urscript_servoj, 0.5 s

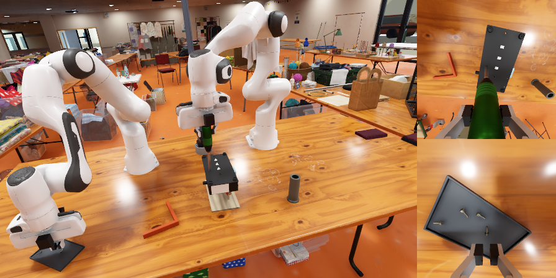R joints -50 31 19 127 -22 25 -13, 533 -620 41, 0 0 -100, 0 100 0, 9. L joints 11 2 39 120 -2 58 56, 416 -58 304, 0 0 -100, -9 100 0, 35. Camera 1190 -217 651, -88 19 -43, 24 97 -7
servoj([-0.8678, 0.5442, 0.3240, 2.2144, -0.3922, 0.4340, -0.2275]) # right
rq_move(226) # right
servoj([0.1949, 0.0432, 0.6768, 2.0997, -0.0284, 1.0123, 0.9744]) # left
rq_move(142) # left

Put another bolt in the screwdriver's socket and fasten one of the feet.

servoj([-0.9642, 0.5258, 0.3911, 2.2626, -0.4876, 0.4277, -0.5867]) # right
rq_move(225) # right
servoj([0.1947, 0.0471, 0.6765, 2.1098, -0.0270, 0.9969, 0.9737]) # left
rq_move(174) # left
